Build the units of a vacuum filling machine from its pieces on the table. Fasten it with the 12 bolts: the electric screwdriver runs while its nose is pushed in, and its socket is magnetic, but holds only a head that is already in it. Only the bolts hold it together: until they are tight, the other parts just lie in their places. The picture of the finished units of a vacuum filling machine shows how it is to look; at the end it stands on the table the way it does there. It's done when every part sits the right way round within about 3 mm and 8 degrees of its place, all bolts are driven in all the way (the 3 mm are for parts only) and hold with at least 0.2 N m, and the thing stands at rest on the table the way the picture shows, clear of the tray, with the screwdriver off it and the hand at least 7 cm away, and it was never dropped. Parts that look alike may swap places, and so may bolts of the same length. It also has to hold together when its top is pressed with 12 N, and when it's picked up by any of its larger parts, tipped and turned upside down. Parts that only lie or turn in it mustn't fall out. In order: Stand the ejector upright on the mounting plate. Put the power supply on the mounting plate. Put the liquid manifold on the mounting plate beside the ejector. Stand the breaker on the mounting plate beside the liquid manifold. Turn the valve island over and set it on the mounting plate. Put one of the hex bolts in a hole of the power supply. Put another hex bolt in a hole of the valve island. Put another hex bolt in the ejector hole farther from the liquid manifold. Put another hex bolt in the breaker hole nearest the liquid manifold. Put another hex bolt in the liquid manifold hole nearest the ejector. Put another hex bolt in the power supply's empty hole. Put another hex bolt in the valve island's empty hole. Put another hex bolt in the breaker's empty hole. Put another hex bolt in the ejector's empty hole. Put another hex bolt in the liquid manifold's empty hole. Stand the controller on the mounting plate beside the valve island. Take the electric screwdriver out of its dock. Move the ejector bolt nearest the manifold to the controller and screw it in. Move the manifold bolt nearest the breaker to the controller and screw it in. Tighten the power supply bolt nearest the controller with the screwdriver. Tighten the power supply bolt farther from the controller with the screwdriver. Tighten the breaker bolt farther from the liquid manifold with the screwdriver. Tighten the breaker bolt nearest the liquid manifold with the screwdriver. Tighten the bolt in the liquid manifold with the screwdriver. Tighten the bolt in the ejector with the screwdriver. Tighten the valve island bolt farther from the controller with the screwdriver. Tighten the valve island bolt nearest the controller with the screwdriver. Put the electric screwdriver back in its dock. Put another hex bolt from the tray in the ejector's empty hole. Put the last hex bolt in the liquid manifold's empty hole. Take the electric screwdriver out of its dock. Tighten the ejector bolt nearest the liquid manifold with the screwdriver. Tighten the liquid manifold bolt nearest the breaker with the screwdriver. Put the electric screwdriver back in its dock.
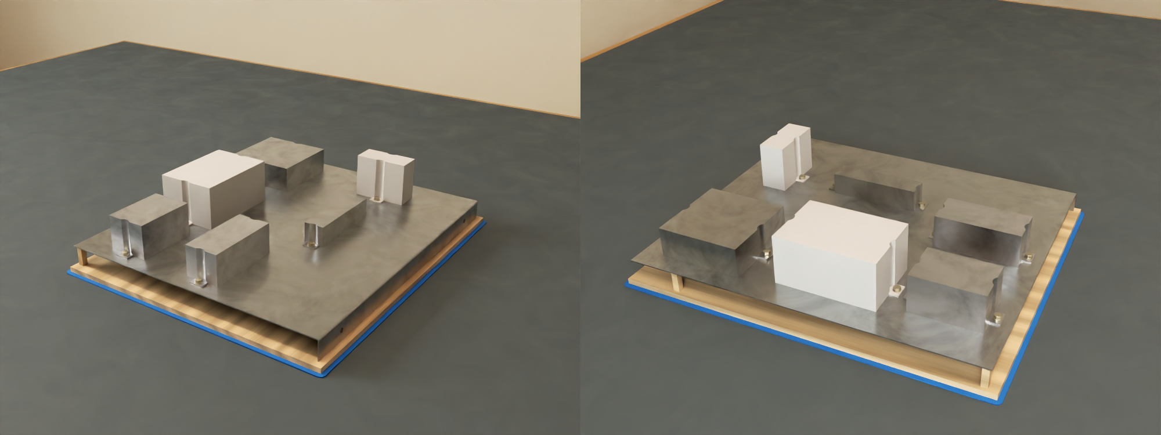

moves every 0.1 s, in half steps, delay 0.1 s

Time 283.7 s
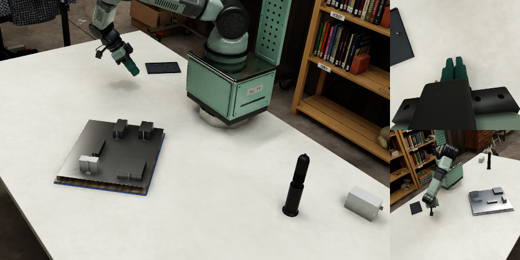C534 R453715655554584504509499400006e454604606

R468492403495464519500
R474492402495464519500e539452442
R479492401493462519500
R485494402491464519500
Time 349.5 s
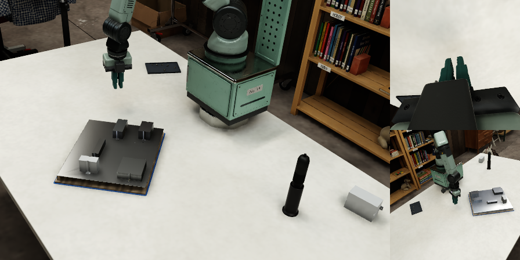C534 R442707622497600508408501461010e473573633

R511504599483480491500
R520504595478482488500
R526504594474486485500
R532504595471488483500
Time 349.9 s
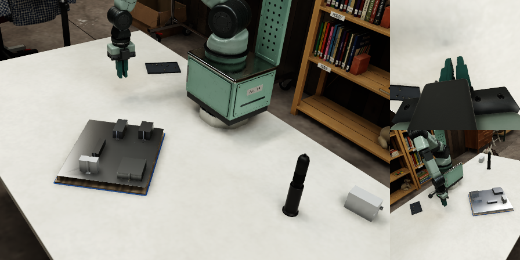C534 R446708643505600494414501448010e482580667

R539504592467492480500
R545504589465498480500
R552504588463502477500
R554504585463506477500
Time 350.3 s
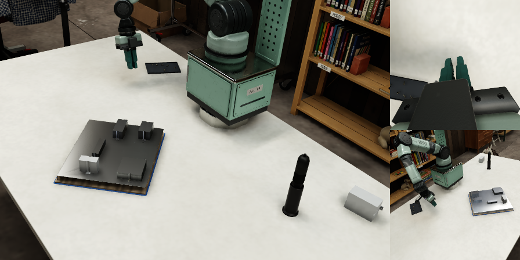C534 R455708662519594470416500445010e498594692

R557506583465510480500e561574567
R557506579467514480500
R559506579469518482500
R559508581468522484500
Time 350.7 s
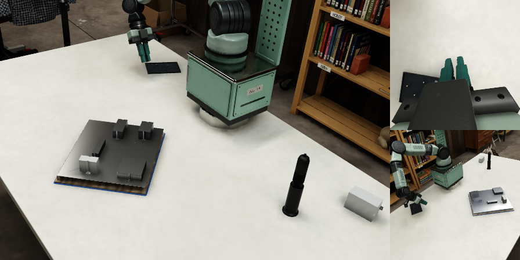C534 R467709680529578445412499453010e511610704

R555510579472526487500
R554514576474526487500
R543526556479520490500
R529538533485514493500
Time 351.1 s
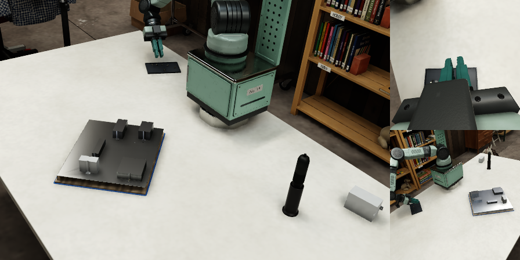C534 R479712697523562425405499470010e519624710

R516540513492508497500
R506532499
R501518496
hold
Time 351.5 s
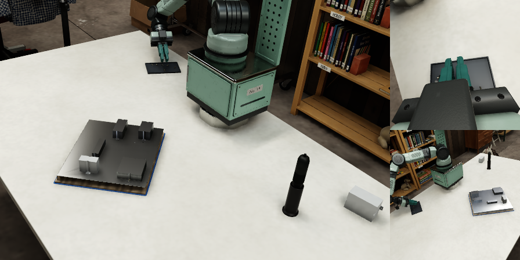C534 R483719699520558421403500475010e520631710

hold
hold
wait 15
R500502498
R501514492
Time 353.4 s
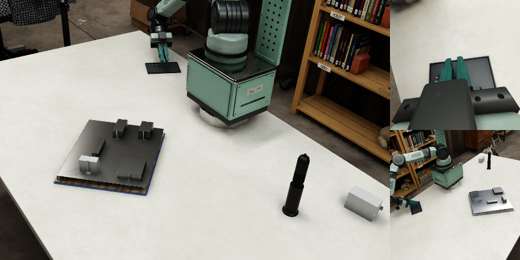C534 R482720699520558421403500475010e520631710

R504526487500500498500
R503528484
R502522488
R501518494
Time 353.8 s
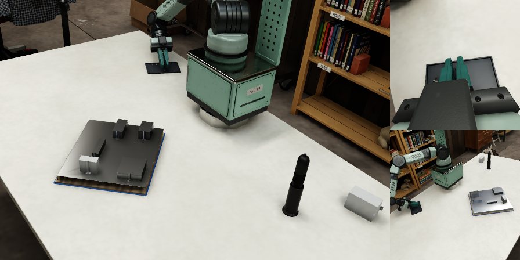C534 R483725696521558421403501475010e519634710

R500512498
R500506500
hold
hold
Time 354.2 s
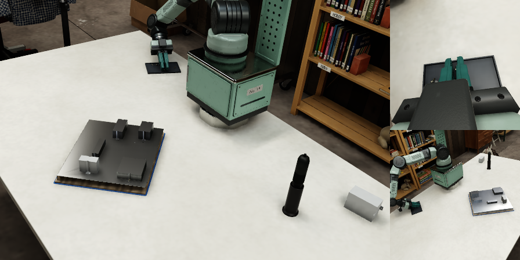C534 R483726696521558421403501475010e519635710

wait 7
R500500500500500500497
R500500500500500500507
R500500500500500500507
hold
hold
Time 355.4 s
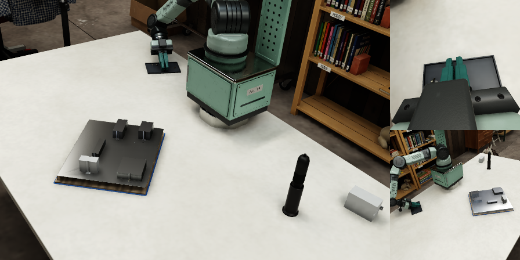C534 R483726696521558421403501475007e519635710

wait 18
R500500500500500500504
R500488500
R498474500
R492460490502502500500
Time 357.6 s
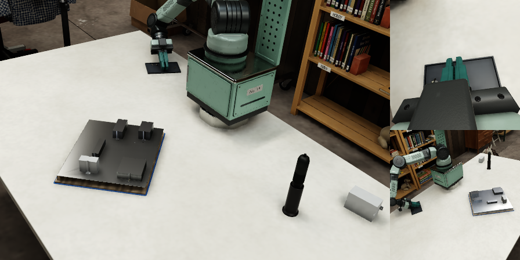C534 R483724696521558421403501475006e520633710

R481454479504502501500
R463460457510504502500e499448496
R446474438516506503500
R437482428517506505500
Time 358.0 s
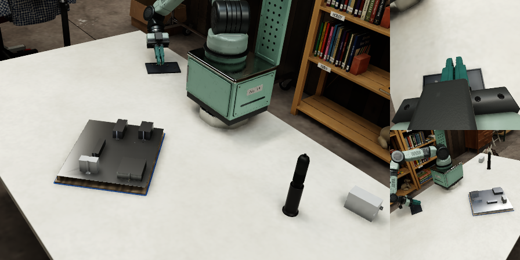C534 R475716687518564425402501478006e519622709

R435484428517506505500
R438486424518506503500
R442486423518506503500
R449486420517508505500
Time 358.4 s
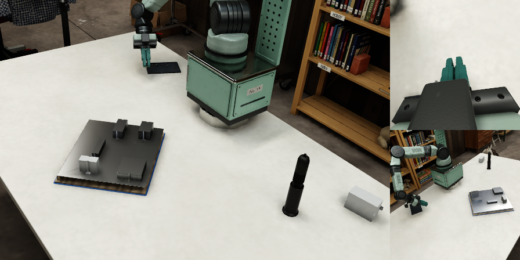C534 R462713671513574434402501482006e510611704

R452488417519508505500
R454492417520506503500
R456492415518506503500
R462494412518506503500
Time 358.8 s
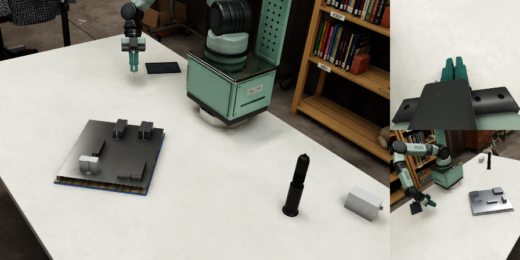C534 R451711652508583445401500487006e499601695

R468494413518506501500
R473494408520506501500
R478494407520508503500
R485496408518508503500
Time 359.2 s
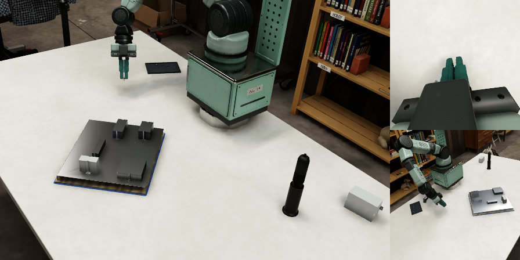C534 R445710632504590457400500492006e485590679

R492496407518506501500
R497496402520506501500
R502496407520506501500
R510496406520506499500
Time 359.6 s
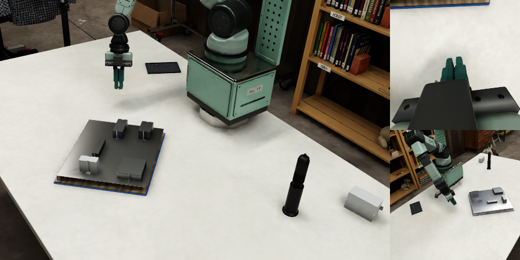C534 R444709612501595470400500497006e473581653

R516496407518506499500
R522496406518506499500
R526496407520506499500
R532498408520506499500
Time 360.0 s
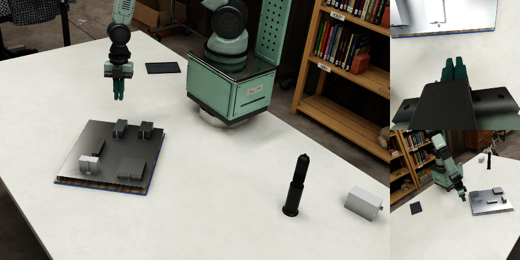C534 R448708591500599484400501502006e470574621

R537500413520506499500
R545502414520506499500
R549502417520506499500
R553504418518504499500
